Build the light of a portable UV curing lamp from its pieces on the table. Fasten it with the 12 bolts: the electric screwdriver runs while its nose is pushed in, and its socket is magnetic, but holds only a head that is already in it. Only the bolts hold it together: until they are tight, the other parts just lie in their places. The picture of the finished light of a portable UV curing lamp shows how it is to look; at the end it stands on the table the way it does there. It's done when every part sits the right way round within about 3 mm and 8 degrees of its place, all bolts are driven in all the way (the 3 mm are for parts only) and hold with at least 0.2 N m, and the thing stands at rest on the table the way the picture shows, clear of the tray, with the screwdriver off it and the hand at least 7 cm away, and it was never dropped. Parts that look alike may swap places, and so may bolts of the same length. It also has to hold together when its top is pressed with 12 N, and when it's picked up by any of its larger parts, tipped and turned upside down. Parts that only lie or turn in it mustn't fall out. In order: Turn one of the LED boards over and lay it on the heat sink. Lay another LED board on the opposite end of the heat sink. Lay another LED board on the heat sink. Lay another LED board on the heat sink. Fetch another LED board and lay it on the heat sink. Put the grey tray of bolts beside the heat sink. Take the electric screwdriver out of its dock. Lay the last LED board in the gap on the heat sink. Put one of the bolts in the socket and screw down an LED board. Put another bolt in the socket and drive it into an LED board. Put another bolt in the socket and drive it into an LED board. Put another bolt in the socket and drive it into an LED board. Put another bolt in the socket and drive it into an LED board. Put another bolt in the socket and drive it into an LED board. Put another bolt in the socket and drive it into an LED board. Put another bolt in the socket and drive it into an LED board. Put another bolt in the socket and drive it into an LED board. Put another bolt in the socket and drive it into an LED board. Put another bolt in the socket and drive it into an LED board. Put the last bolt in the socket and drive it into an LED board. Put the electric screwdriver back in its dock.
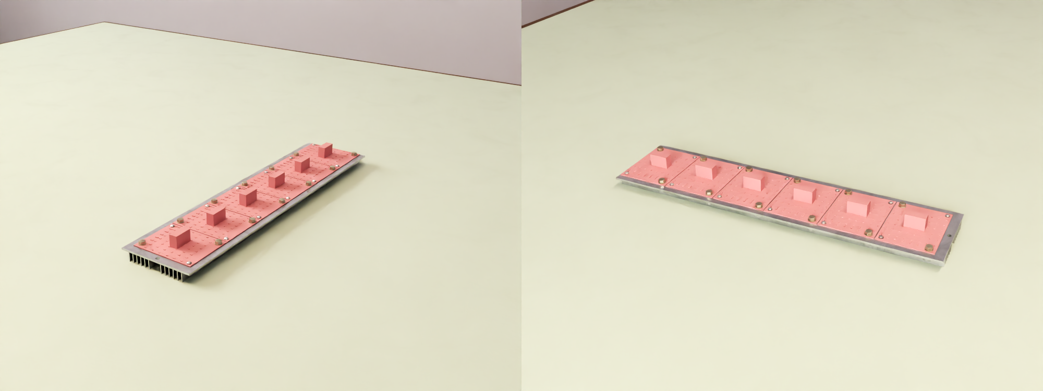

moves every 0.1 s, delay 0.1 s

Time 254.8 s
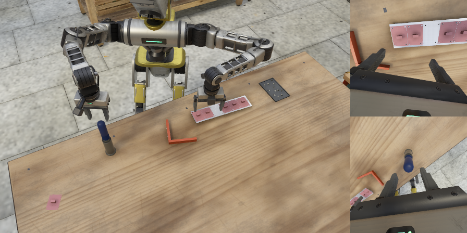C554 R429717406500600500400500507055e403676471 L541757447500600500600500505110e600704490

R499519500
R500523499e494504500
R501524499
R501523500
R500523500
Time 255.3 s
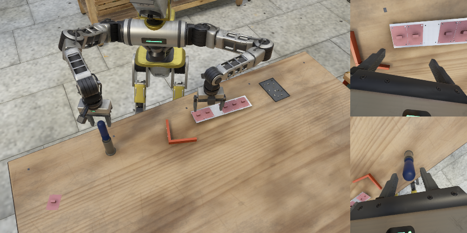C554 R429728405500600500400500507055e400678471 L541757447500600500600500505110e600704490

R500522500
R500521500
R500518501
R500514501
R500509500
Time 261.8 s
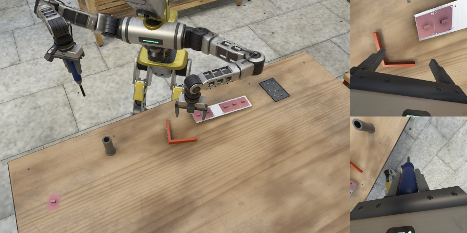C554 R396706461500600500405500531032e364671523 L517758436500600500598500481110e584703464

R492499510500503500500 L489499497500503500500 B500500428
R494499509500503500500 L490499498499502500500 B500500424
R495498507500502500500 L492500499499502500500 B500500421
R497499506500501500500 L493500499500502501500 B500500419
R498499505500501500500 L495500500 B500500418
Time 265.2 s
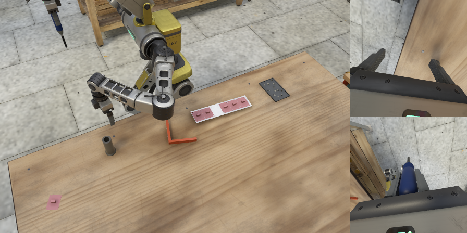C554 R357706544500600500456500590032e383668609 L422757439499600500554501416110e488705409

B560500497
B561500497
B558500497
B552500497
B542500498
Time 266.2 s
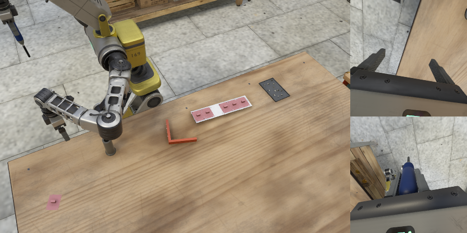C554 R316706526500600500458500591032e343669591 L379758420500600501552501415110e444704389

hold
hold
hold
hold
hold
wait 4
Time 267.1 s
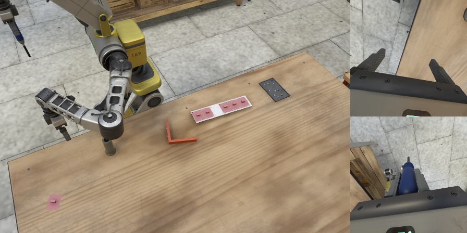C554 R316706526500600500458500591032e343668591 L379758420499600500552501415110e445705389

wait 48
L500500499500499500497
L500500495500495500507
L500501489499489500490
L500501480499481500492
L501501471500472499490
L502502463500464500500
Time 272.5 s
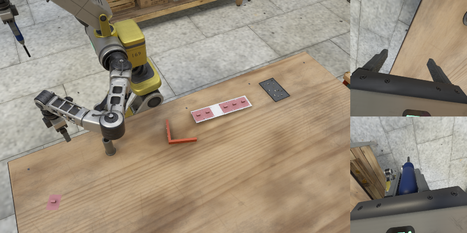C554 R316706526500600500458500591032e343668591 L379758416499600499565500424099e447705389

L502503459500459500489
L501503458500458500500
L500502459500458500489
L500502458500457500500
L500503457500457500490e499498500
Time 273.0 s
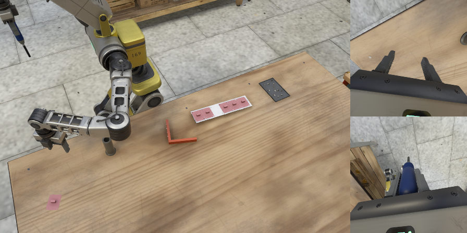C554 R316706526500600500458500591032e343668591 L379759394500600500599500489066e451707389

L500503457499457500500
L500503457499457500489
L500505457499457500500
L500505457499458500489
L500505458499458501500
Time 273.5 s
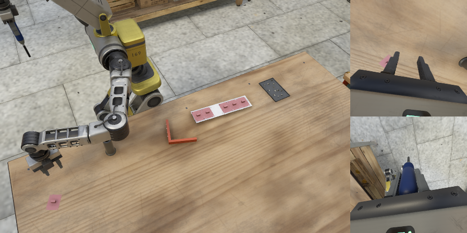C554 R316706526500600500458500591032e343668591 L379761371501600501576499565045e449707389

L500504459500458501493
L500506464500463500500e481498500
Re500502499 L499509470499470500497
L499511478499479500500e486502501
Re501502499 L500512486499486500500
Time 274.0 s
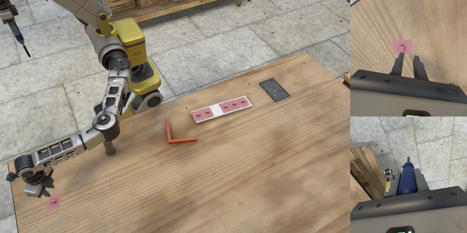C554 R316706526500600500458500591032e343668591 L379764351500600501515499599024e440708389

L499509493e495500500
Re501502499 L500508498
L499503500e500498500
Re501503499 L501503500500500500500
Le500497500
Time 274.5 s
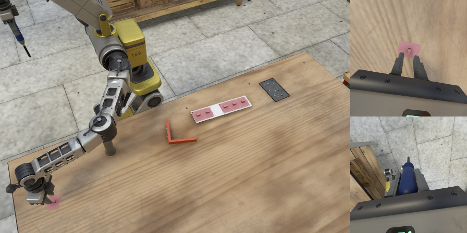C554 R316706526500600500458500591032e343668591 L379769347500600500503500600024e437709389

Re500503499
L499498500
hold
hold
hold
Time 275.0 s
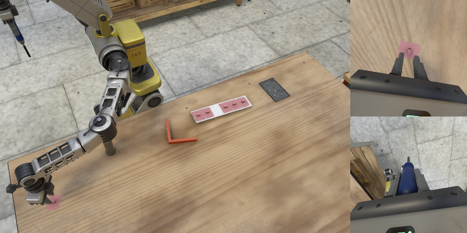C554 R316706526500600500458500591032e343669591 L379769347500600500503500600024e437709389

hold
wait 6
L500501500
L500504500
L500508501
L500513501e498500500
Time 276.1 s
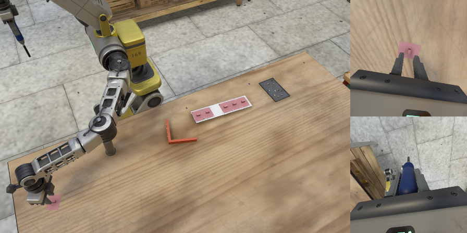C554 R316706526500600500458500591032e343669591 L379770347500600500503500600024e437710389

L500516500
L500517499
L501516499
L500510500
L500505500
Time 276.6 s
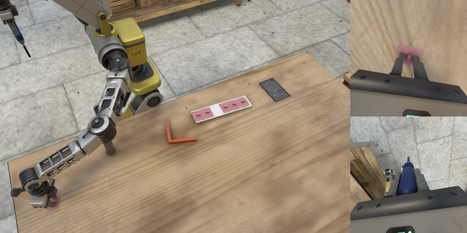C554 R316706526500600500458500591032e342668591 L379778347500600500503500600024e436711390

L500502500
hold
L500500500500499500476
hold
L500500500500500500500
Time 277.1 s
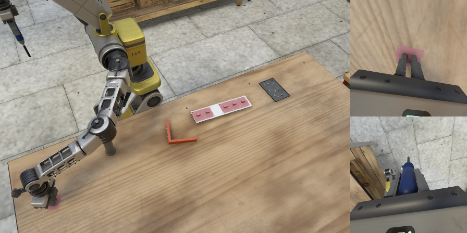C554 R316706526500600500458500591032e342668591 L379779347500600500502500600007e436712390

hold
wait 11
L500498500
L500494501
L500488502
L500483503
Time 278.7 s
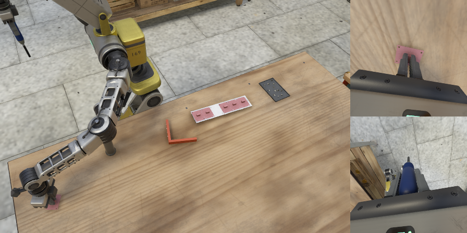C554 R316706526500600500458500591032e342668591 L379778347500600500502500600006e436712390

L501481510
L501481520
L500484532
L500488542
L500490548
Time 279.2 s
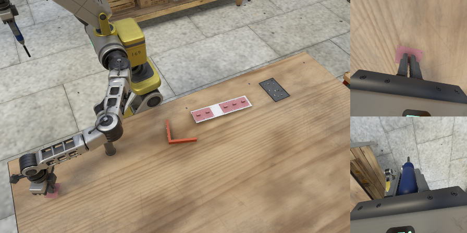C554 R316706526500600500458500591032e342668591 L379768358500600500502500600006e443708389

L500490552
L500491554
L500491553
L500490552
L499490552
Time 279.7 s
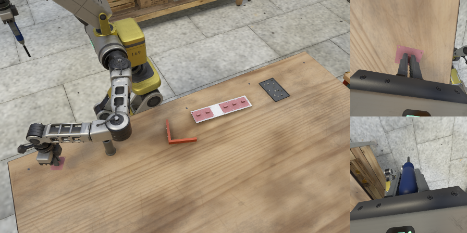C554 R316706526500600500458500591032e342668591 L379763386500600499502501600006e451707389

L499491553e495494500
L499492553
L500492548
L500493541
L500494530
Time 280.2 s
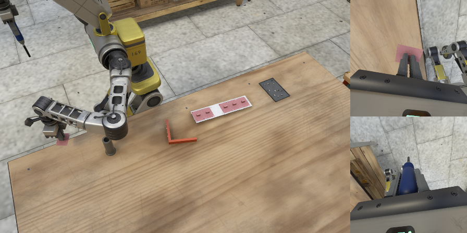C554 R316706526500600500458500591032e342667591 L380758412500600500502500600006e449705389

L500497520
L500499511
hold
hold
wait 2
L500500500
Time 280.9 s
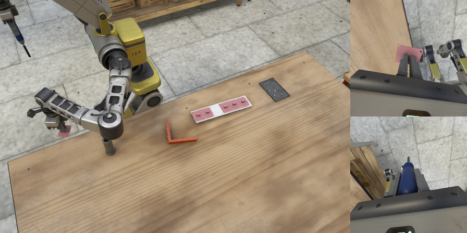C554 R316706526500600500458500591032e342667591 L380757420500600500502500600006e445705389

hold
B499500500
B495500500
B487500500
B477500501
R502498500 B467500501
L502500500 B459500501
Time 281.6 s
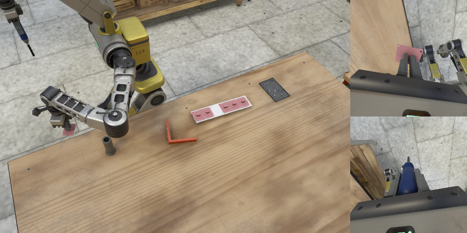C554 R322706529500600500458500591032e347667593 L386757423500600500502500600006e450705391

B452500501
R500499500 B446500502
R500499499 L501499500 B441500502
B436500502
B433500502
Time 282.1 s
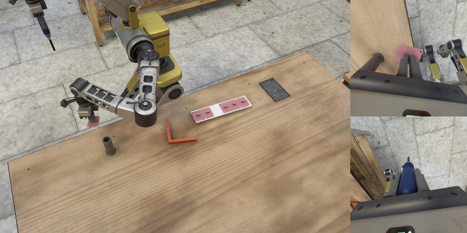C554 R348706540500600500457500590032e371667604 L413757434500600500501500600006e475705403

B431500502
B430500502
B431499502
B432499502
B435500502
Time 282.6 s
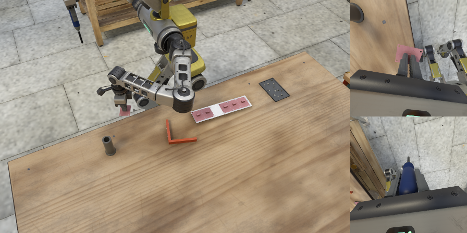C554 R382706555500600500457500590032e404667619 L448757450500600500501500600006e510705419

B439500502
B445500502
B451500502
R500499500 B458500501
R500499500 B466500501
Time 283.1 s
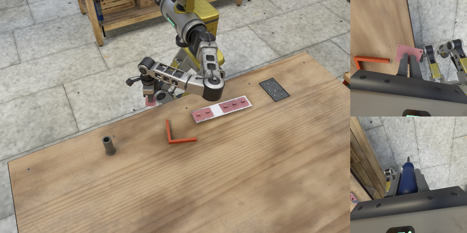C554 R410706568500600500456500590032e432667632 L476757463500600500500500600006e539705433

L499500500 B475500501
B483500501
R499500501 L498501500
R500499500 L499501500 B498500502
R499500497500499500500 L501501499 B501500508
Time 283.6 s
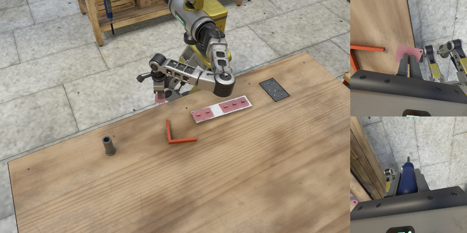C554 R419706572500600500456500590032e443667638 L485757468500600500500500600006e551705438

R500499493500498500500 L507500497500498500500 B500500516
R501498489500497500500 L511500495500497500500 B500500524
R501499487500497500500 L512500494500497500500 B499500531
R501499486500497500500 L511500495500497500500 B499500537
R501499487500497500500 L511500496500497500500 B500500543
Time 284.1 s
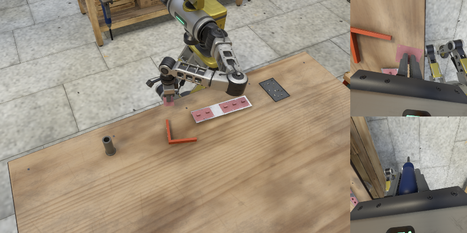C554 R419706558500600500445500583032e438667628 L497757462500600500488500599006e564705440

R502499488500497500500 L512500497500497500500 B500500550
R502499488500497500500 L511500497500497500500 B500500556
R504499489500497501500 L511499498500497500500 B500500561
R504499490 L511499499500497500500 B500500566
R503499491500498500500 L510500499500498500500 B500500570
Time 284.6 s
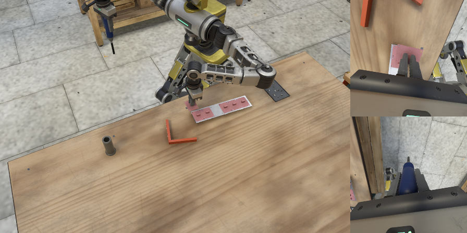C554 R425706528500600501425499566032e428666601 L526757456500600500462500593006e594706451

R504499492500497500500 L509500500500498500500 B500500574
R504499493 L507500500501498500500 B500500577
R504499494499499500500 L507500501500498500500 B500500580
R503499495499499500500 L506500501 B500500582
R503499497500498500500 L505500501500499500500 B500500584
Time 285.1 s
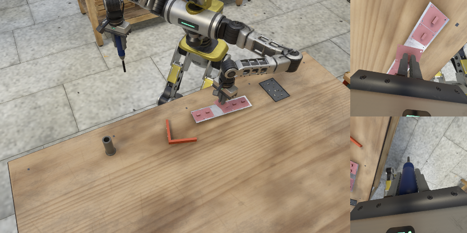C554 R444706495500600500408500539032e425665566 L562757459500600500435500576006e629707475

R503499498 L503500501 B500500584
R502499498 L502500501 B500500584
B500500584
B500500583
R499499502 L499500500 B500500581
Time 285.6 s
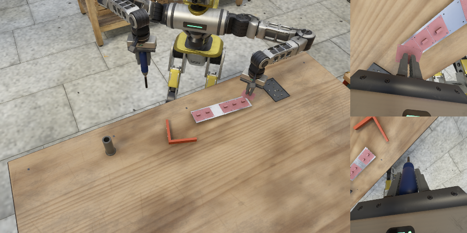C554 R473706469500600500400500507032e432665531 L596757473500600500414500551006e654707511

R497499502500501500500 L498500499 B500500578
R496499502 L497500498 B500500575
R495499502500501500500 L496500496500501500500 B500500571
R494499503500502500500 L496500496500502500500 B500500567
R493499503 L495500495500502500500 B500500563
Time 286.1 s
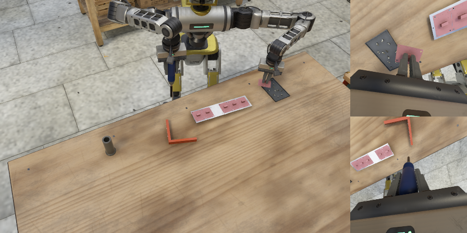C554 R501706456499600500402499480032e446665503 L619757493500600500403500525006e665707546

R493499502500502500500 L495500494500502500500 B500500558
R492499502500502500500 L495500493500502500500 B500500552
R490499502500502499500 L494500493500502500500 B500500545
R488498502500503499500 L493499491500503500500 B500500539
R488499502500503500500 L494499490500503500500 B500500532
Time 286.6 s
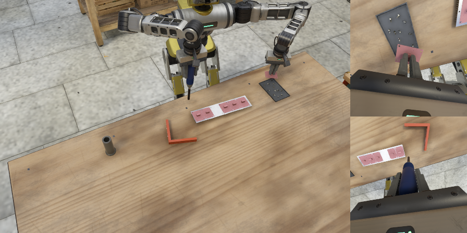C554 R519706452500600500406500465032e457666487 L630757507499600500400499510006e667706568

R488499502500503500500 L494500490500503500500 B500500526
R488499501500503500500 L494500490500503500500 B500500519
R487499501500503500500 L494500490500503500500 B500500511
R487499502500503500500e490500506 L493500489500503500500e499495486
R487499502500503500500 L493500490500503500500
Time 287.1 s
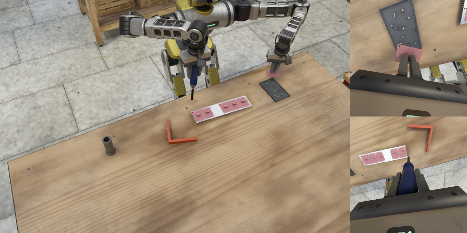C554 R521706452500600500407500463032e459667482 L631757509499600500400499508006e666706573

R490499501500503500500 L495499492500502499500
R495499500 L498500496500501500500
R498499501
L500500500
hold
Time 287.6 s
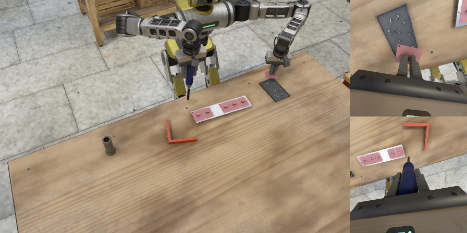C554 R518706453500600500406500466032e455668484 L629757506500600500401499511006e666704568

hold
hold
R500499500 L499500500500501500500
L500500500500500500500
hold
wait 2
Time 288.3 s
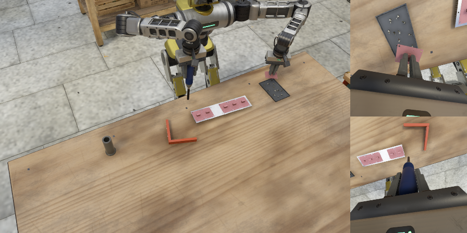C554 R518706452500600500406500466032e455668484 L629757506500600500401499511006e666704568

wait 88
R497499502 L497500498500501500500
R492499504 L492501496500503500500
R485499508 L484502491500507500500
R478500512 L476503485500511500500
R471501515 L468504479500515500500
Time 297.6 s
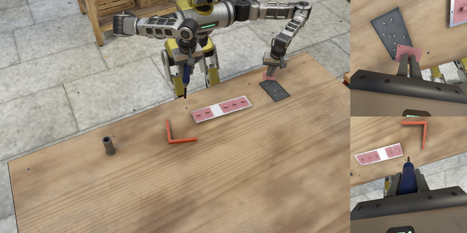C554 R513706455500600500406500466032e452669486 L624758503500600501402499518006e665704564

R465502516 L461504476499517500500
R465502516 L458505475499518500500
R468500516 L457505474500518500500e480497453
R475499512 L457505474500519500500
R483499508e487507509 L457505474499519500500
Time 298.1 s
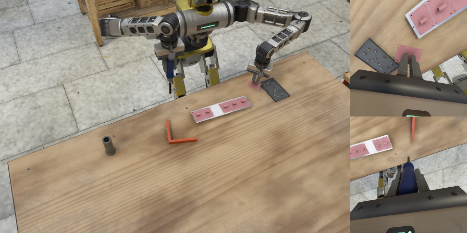C554 R496708464500600500406500466032e436677493 L603760490500600501413500549006e658703541

R491499504 L458506474499518501500
L459506474500518501500
L459506474500519500500
L458504475499519500500
L458504475499518501500
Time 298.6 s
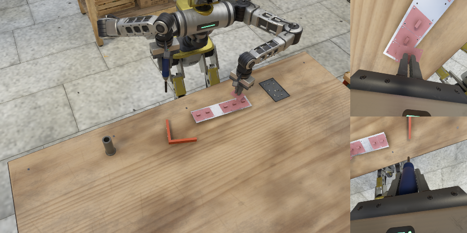C554 R493708465500600500406500466032e433679496 L580763476500600501435500576006e641704519

L458504473499518501500
L461506475499517500500
L467508479499515500500
L477511485500511500500
L486512490500507500500
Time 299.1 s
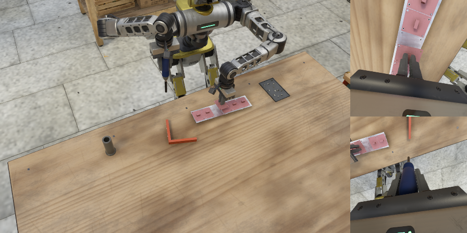C554 R492708465500600500406500466032e433679496 L559767464500600500461500592006e620707506

L492510495499504500500
L496508499
L499506500
hold
hold
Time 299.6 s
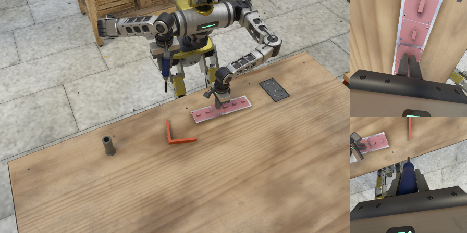C554 R493708465500600500406500466032e433679496 L556771462500600500466500594006e615710504

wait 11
L500501500
L499502500
L499504500
L499505499
L499506500
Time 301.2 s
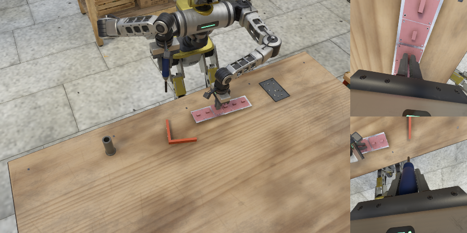C554 R493708465500600500406500466032e433679496 L556773462500600500466500594006e614710504

L499505501
L500504501
L500504500
L500504500
L501503500
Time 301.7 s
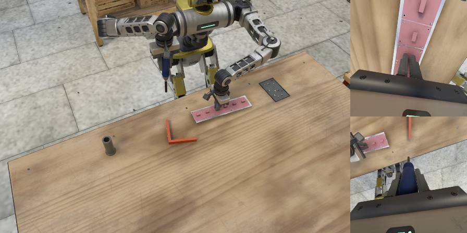C554 R493708465500600500406500466032e433679496 L555775462500600500466500594006e614712504

L501503500
hold
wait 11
L501503500500500500515
hold
hold
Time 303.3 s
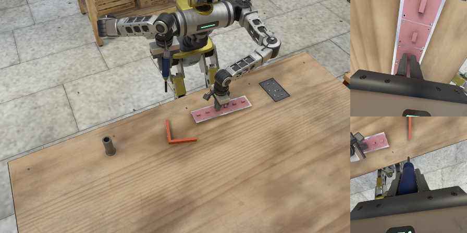C554 R493708465500600500406500466032e433679496 L556776462500600500466500594021e614712504

hold
L500498500
L500496500
L499493500
L500489500
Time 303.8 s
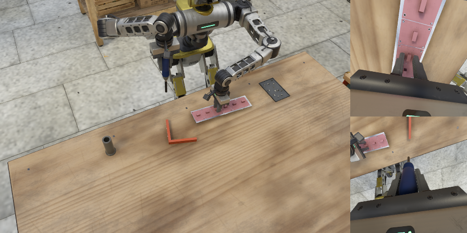C554 R493708465500600500406500466032e433679496 L556775462500600500466500594021e614712504

L500485500
L500482501501500500500
L500483501
L500487500
L500492500
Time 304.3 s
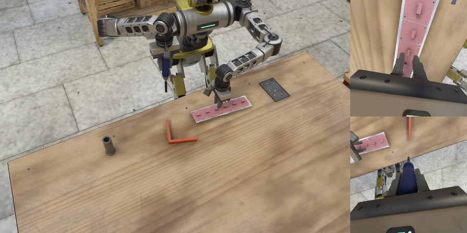C554 R493708465500600500406500466032e433679496 L556767462500600500466499594021e615708504

hold
hold
hold
L500500500
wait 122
R502499501 L502500501
R507500501 L506500503500502500500
R515501501 L513500507500505500503
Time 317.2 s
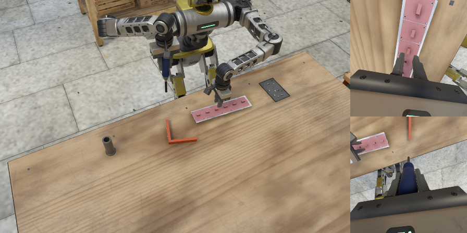C554 R493708465500600500406500466032e433679496 L556765462500600501466499594021e615707504

R527502501 L523500511500508500500
R538503502 L532501516500511500494
R547504503e531478486 L539502521500514500500
R551504503 L543503524500516500500
R553504503 L544502524500516500500
